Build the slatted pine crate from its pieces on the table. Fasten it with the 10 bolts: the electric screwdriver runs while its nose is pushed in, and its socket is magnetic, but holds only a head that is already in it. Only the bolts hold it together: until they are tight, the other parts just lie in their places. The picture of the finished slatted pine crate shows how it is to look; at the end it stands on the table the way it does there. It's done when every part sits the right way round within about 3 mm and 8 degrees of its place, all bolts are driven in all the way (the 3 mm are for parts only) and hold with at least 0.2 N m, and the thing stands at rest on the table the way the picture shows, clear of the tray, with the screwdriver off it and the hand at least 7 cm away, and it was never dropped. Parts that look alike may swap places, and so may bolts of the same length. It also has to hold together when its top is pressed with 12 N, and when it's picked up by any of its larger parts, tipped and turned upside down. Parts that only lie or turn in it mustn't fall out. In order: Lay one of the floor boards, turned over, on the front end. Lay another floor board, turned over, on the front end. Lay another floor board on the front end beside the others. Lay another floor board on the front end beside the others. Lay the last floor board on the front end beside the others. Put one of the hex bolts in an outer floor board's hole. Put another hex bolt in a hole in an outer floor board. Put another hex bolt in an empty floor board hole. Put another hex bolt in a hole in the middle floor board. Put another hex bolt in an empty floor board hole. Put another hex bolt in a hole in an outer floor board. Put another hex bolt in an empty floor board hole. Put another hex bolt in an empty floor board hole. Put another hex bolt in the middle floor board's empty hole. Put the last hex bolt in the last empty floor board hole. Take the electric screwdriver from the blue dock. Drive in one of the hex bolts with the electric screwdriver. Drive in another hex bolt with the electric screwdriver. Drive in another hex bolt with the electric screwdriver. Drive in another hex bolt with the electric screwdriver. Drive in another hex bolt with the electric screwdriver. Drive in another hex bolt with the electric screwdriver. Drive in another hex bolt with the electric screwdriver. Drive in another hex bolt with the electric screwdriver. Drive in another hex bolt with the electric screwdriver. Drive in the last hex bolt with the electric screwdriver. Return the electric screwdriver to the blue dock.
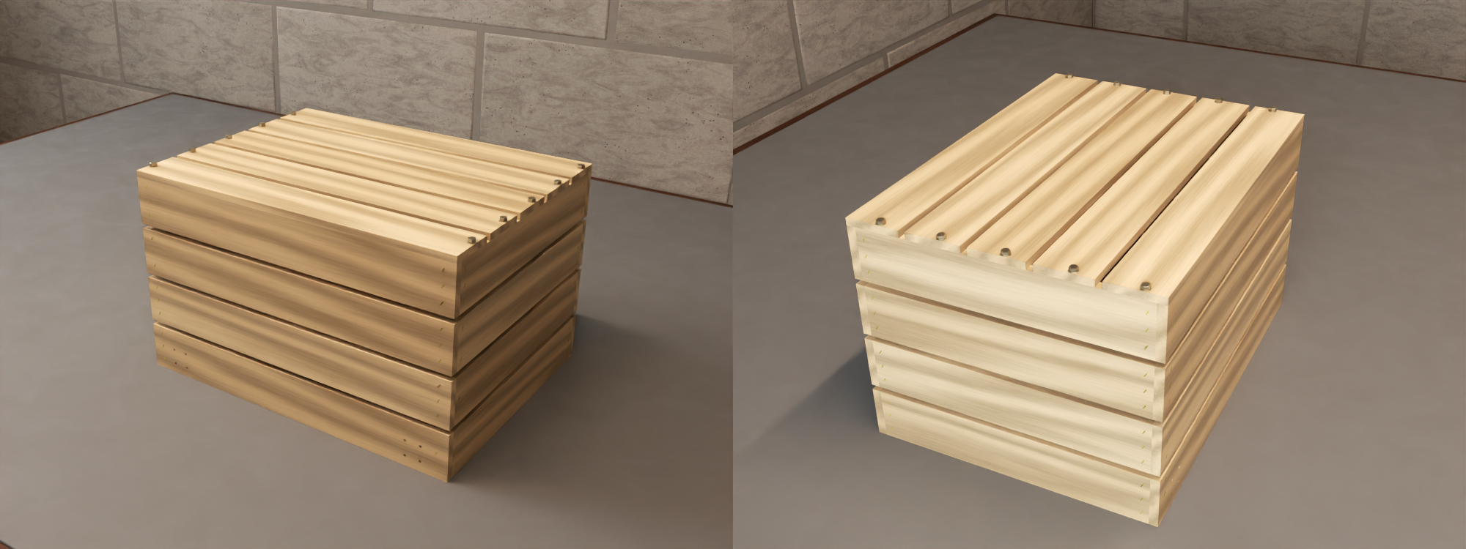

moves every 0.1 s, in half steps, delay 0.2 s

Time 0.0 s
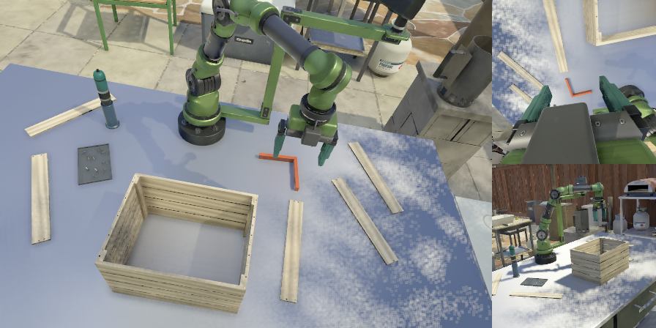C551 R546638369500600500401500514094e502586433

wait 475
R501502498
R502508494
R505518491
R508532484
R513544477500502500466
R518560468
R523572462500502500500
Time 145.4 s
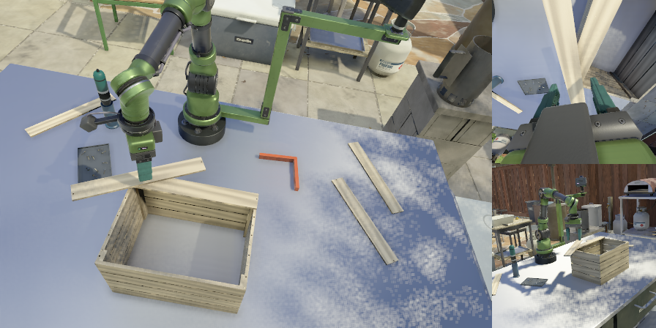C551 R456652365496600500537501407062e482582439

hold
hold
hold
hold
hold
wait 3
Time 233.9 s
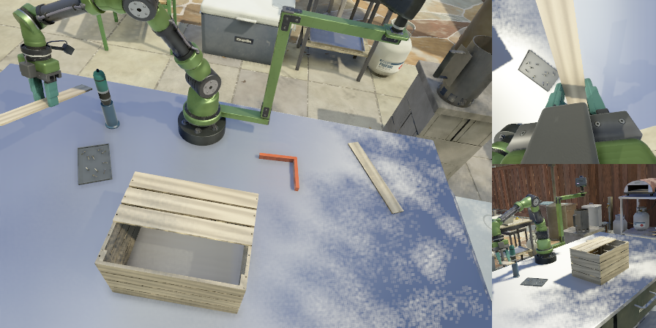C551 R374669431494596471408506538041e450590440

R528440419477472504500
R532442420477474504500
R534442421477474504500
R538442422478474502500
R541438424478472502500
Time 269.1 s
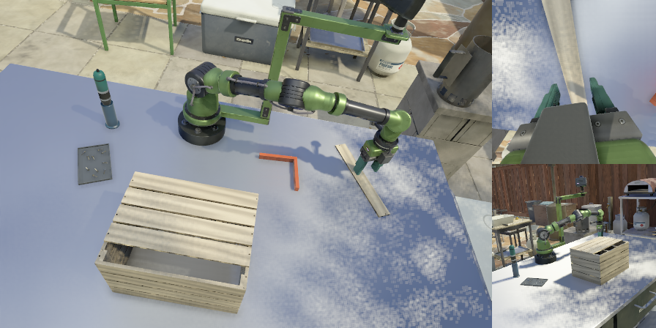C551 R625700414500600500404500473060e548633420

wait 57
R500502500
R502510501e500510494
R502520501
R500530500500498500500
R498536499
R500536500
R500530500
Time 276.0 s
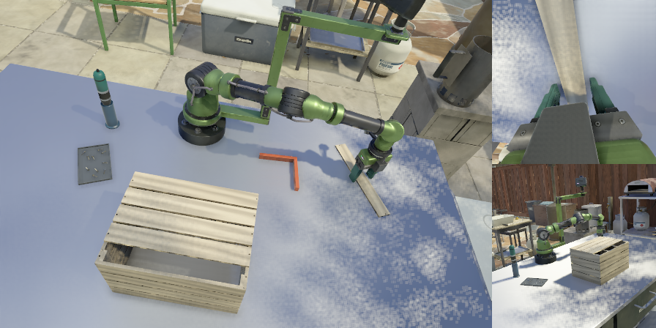C551 R625711414500600500404500472060e548638419

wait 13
R500500500500500500460
R500500500500500500460
R500500500500500500460
hold
R500500500500500500460
R500500500500500500490
R500500500500500500490
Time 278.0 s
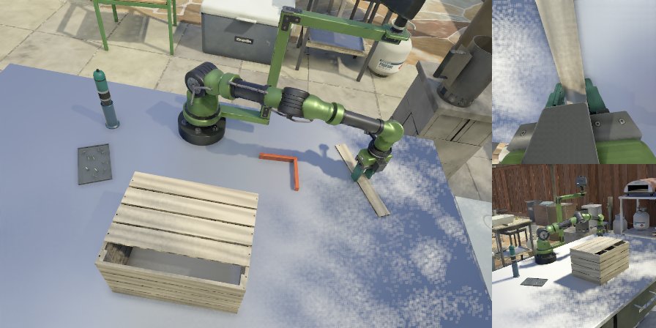C551 R625711414500600500404500472042e548638418

R500500500500500500490
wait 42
R500496500
R500490500
R500478500
R501464498
R497448497
R492434493499498497500
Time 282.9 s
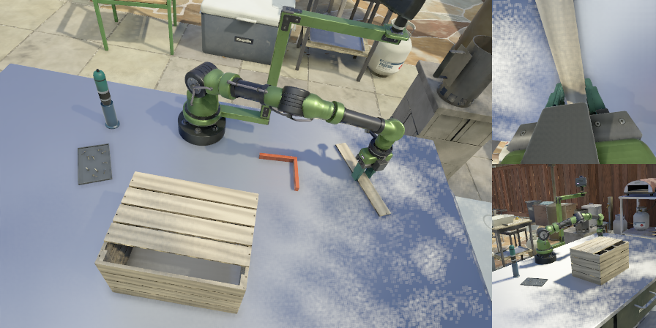C551 R625709414500600500404500472041e548637419

R483426483496498492500
R473424475493496489500e447440470
R461424466490496486500
R452426458487496484500
R444428456485496482500
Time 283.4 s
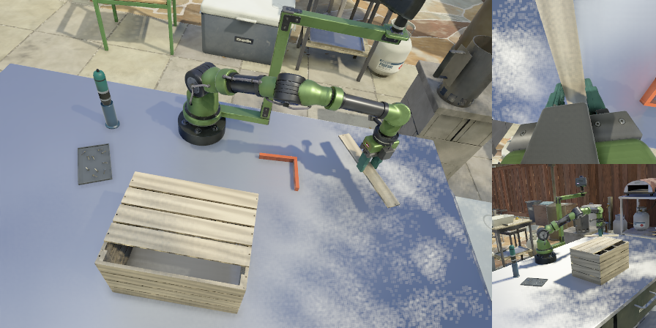C551 R621691411505600497405504470041e541625416

R440430456484494481500
R437430457483494483500e401436491
R435430457481496482500
R435428457478496483500
R436426461478496485500
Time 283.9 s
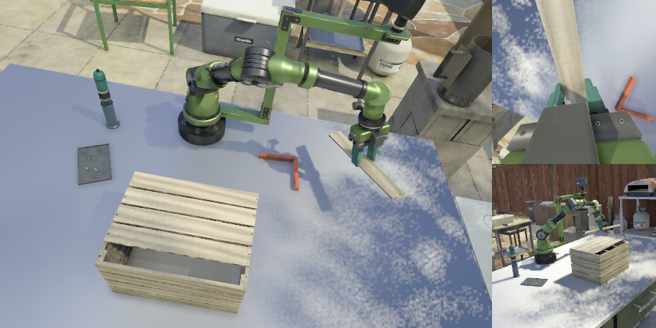C551 R607672400523596484408516464041e516606410

R436426465477496487500e409450537
R433428467475496486500
R432428466474496488500
R431428468474498490500e422466560
R431426472473500492500
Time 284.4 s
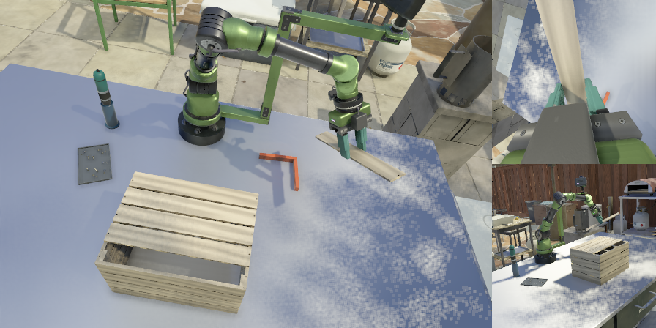C551 R589652389538586465412521456041e490591418

R430424476471500493500e422488548
R429424478470500495500
R429422480470500495500
R431422485470502495500
R433424486471504498500
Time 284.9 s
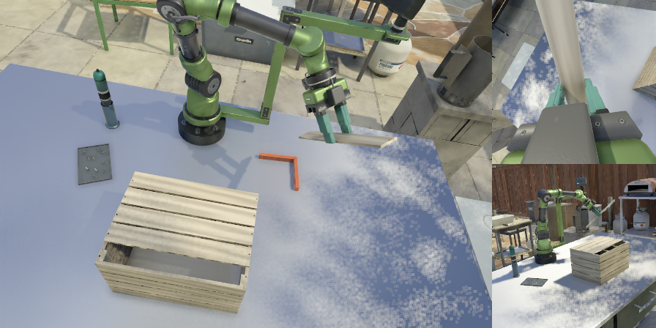C551 R570632383544571445415515450041e469586432

R438430488473504498500e438526500
R446440490477502498500e446532480
R458454493481502499500e459530478
R471468493487502500500
R482480496492502499500
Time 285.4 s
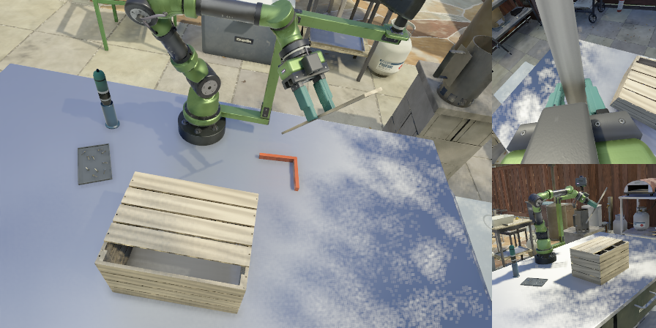C551 R554613380545554429414504448041e451592434

hold
R498498499
R500500500
hold
hold
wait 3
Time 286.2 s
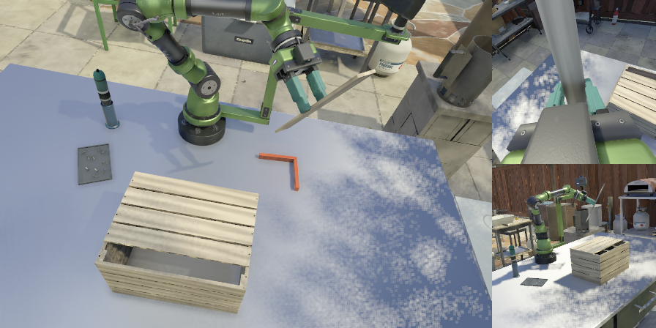C551 R549609379545548425414501449041e447594433

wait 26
R499500497
R495504490500500504500
R491508479502500511500
R485514467502498518500
R478520451504496525500
R468526437506494530500
R458530429508494535500
